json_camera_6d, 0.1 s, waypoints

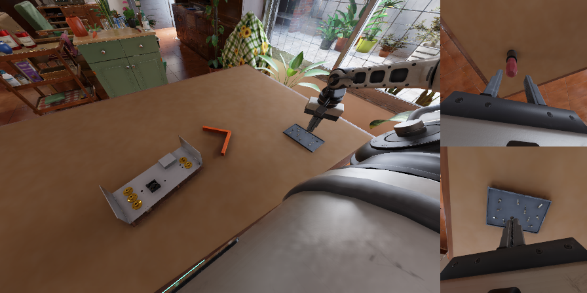R 380 -77 615, 0 65 76, -88 -36 31, 2. L -706 249 116, 1 64 77, 99 9 -9, 46. Base. Head -33 50. Camera 477, 0 -64 -77
{"right": {"position": [0.380, -0.077, 0.615], "rotation": [-0.477, 0.666, -0.574, -0.879, -0.363, 0.310], "gripper": 0.002}, "left": {"position": [-0.706, 0.249, 0.116], "rotation": [0.128, -0.763, 0.633, 0.992, 0.093, -0.088], "gripper": 0.046}, "base": [0.000, 0.000, 0.000], "head": [-0.578, 0.872]}

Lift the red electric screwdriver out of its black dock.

{"right": {"position": [0.380, -0.077, 0.615], "rotation": [-0.477, 0.670, -0.569, -0.879, -0.364, 0.307], "gripper": 0.000}, "left": {"position": [-0.710, 0.253, 0.118], "rotation": [0.127, -0.761, 0.636, 0.992, 0.097, -0.081], "gripper": 0.046}, "base": [0.000, 0.000, 0.000], "head": [-0.575, 0.870]}
